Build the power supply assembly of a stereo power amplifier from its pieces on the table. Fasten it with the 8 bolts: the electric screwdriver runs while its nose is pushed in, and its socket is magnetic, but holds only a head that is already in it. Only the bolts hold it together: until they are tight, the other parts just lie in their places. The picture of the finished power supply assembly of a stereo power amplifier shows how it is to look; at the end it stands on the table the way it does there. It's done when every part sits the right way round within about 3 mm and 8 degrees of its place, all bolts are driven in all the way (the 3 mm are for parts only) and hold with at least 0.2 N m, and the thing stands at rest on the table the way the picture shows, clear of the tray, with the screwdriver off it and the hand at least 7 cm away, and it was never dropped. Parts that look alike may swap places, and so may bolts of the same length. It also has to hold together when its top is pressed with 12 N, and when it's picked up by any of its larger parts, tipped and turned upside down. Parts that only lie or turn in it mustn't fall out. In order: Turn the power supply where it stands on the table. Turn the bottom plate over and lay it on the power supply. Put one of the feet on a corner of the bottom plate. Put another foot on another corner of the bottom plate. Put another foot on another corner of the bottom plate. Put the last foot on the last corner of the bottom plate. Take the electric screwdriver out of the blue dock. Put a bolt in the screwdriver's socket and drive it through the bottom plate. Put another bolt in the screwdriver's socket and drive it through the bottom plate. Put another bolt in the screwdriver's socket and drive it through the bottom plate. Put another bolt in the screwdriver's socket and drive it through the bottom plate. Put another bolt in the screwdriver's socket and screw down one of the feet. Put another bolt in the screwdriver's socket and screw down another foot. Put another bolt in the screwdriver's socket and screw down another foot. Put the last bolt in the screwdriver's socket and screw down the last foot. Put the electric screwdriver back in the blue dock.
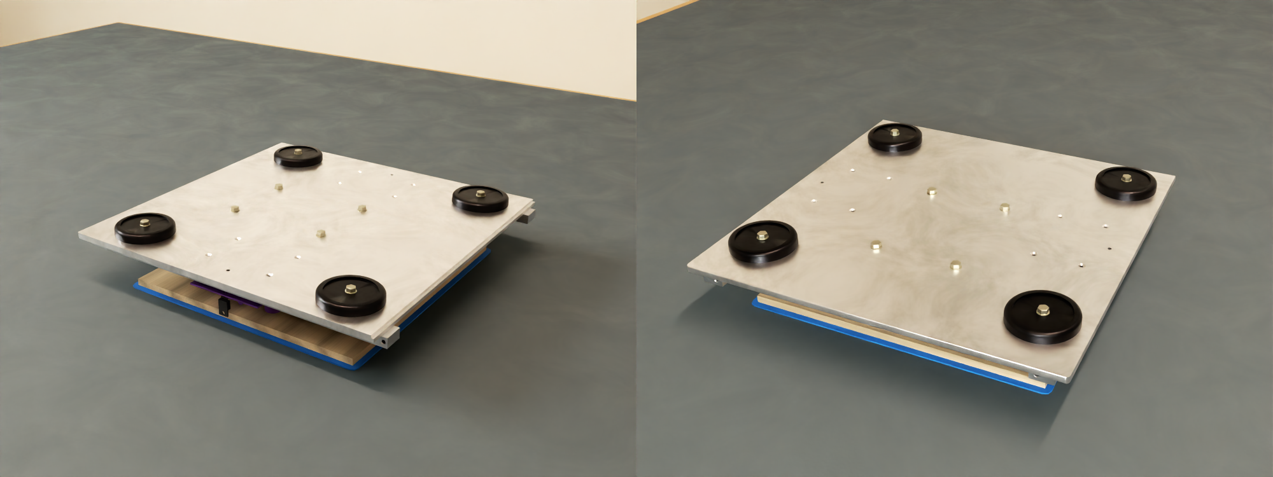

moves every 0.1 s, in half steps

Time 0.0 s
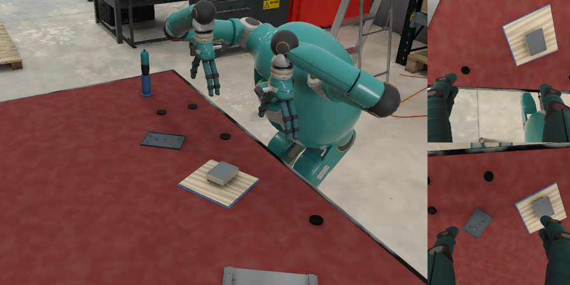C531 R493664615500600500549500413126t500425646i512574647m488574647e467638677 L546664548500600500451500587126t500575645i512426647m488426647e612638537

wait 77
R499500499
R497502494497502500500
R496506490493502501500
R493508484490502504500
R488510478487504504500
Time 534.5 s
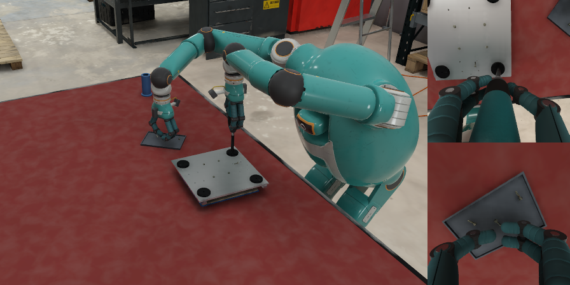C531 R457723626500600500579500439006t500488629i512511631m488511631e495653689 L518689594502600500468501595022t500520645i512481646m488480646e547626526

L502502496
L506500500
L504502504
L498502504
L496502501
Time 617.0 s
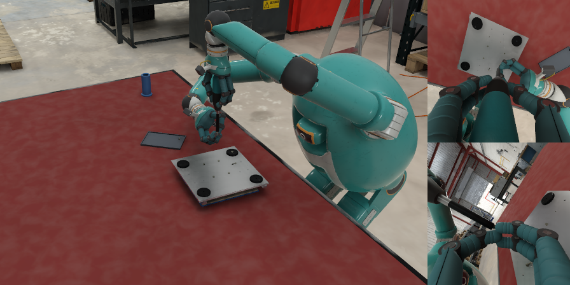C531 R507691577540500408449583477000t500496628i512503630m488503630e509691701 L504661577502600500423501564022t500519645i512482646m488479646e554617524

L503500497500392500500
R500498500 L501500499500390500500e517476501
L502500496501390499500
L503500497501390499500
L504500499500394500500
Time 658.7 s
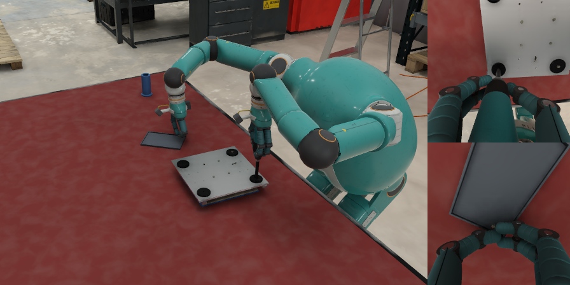C531 R473724632509599505463499593000t500495628i512504630m488504630e499664698 L536690556500600499468501595022t500519645i512482646m488479646e563648489

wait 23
Lt500468482
hold
hold
hold
hold
hold
hold
hold
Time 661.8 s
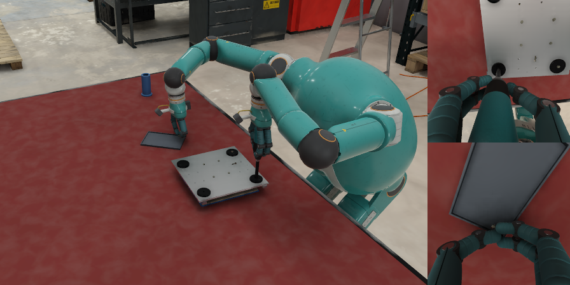C531 R473724632509599505463499593000t500495628i512504630m488504630e499664698 L536690556500600499468501595022t500519645i512482646m488479646e563648489

hold
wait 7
R499498499
R500490497496498498500 L501500499
R503478494492496497500 L501492499e506482500
R512458489479492492500 L499478501e507462504
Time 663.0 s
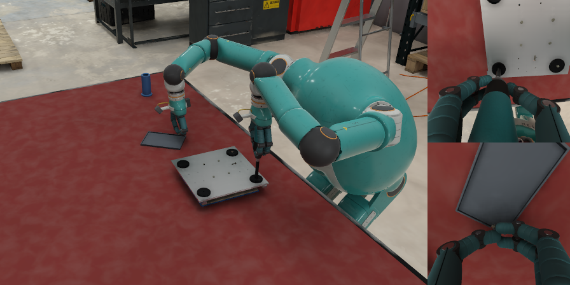C531 R474721631511599500461504592000t500495628i512504630m488504630e500663698 L536689556501600499468501595022t500519645i512482646m488479646e564647489

R518438481465488486500 L494462505499504499500
R522424474451482483500 L490446510500508500500e504446516
R527426467440478482500 L484444512500512500500e503444521
R525424460433480483500 L478438515500516500500e498450527
R527428453431480485500 L475438518500518500500e495450532
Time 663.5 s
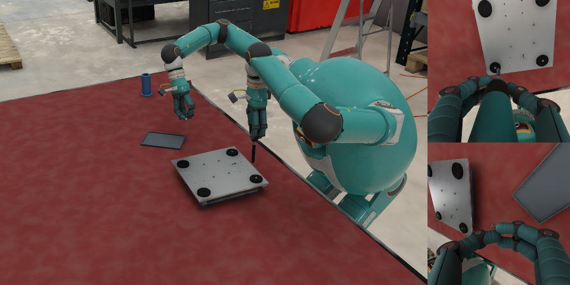C531 R480702623527587459452549572000t500495628i512504630m488504630e509650706 L532676559501600499477501597022t500519645i512482646m488479646e564634494

R527434450430482489500 L472440520500520500500e497448535
R530442447427484492500 L474444522500522500500e499450537
R536448439427488495500 L472444523500524500500
R539454431428490496500 L467446523500524500500t500468483e486472541
R542468425434494496500 L464454526500528500500m500528487
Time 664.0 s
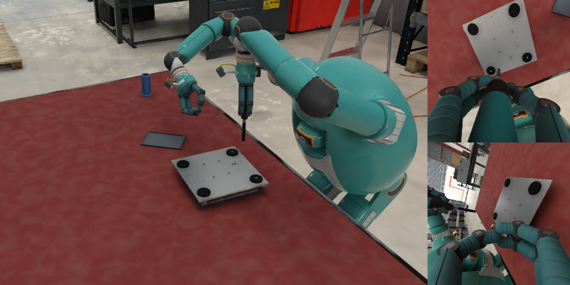C531 R491684603540537416449585513000t500495628i512504629m488504630e514643708 L523659565501600499501501600022t500519645i512482646m488479646e562622504

R547478421438498498500 L464458531499530501500
R548496422448500500500t500502499i500498499m500498499 L462470533499530501500e478488550
R549514424459500500500 L458480531500530500500e487480550
R546532429472500499500t500503498i500497499e468602478 L459492527500522500500
R542542436483502499500m500497498 L467500523501514501500e486498535
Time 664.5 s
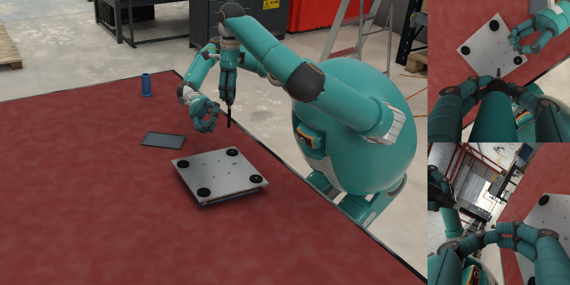C531 R503687583541502409449584480000t500495628i512503629m488504630e506667705 L512654574501600498526501596022t500519645i512482646m488479646e557619518

R533538453490502501500t500504498i500496499 L473506517
R521528472i500496498m500496498 L477506516
R509520489t500505497i500496498 L483508514
L488502508
Rm500496498
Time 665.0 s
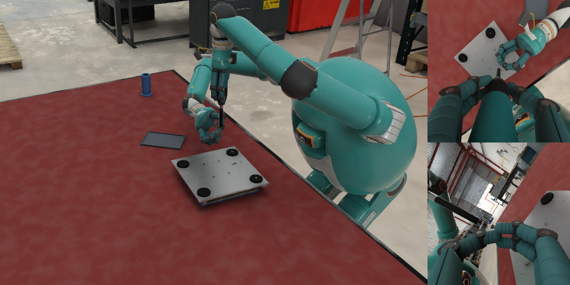C531 R506691577540500408449583477000t500495628i512503630m488503629e503677701 L507656577501600499528501596022t500519645i512482646m488479646e554620524

Rt500505497 L500500500
R501500499
L500498500
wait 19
Lm500529487
hold
hold
hold
hold
L496504501
